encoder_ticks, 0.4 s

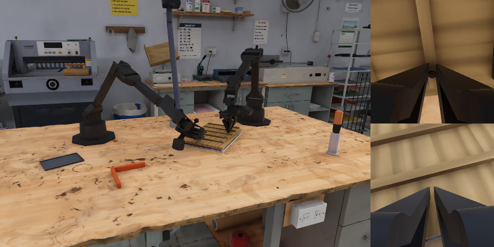R joints 44 37 86 57 59 -107, 330 -4 796, -37 65 -67, 87 49 0, 4. L joints 52 12 110 0 58 84, 289 174 804, 0 0 -100, -53 85 0, 6. Camera 1417 -471 1230, -90 33 -29, 34 94 1
2550,2464,3025,2697,2718,825,4,2643,2187,3302,2047,2704,3006,6

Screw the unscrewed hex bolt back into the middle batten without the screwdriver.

2550,2464,3025,2697,2718,825,4,2641,2186,3303,2048,2706,2475,1
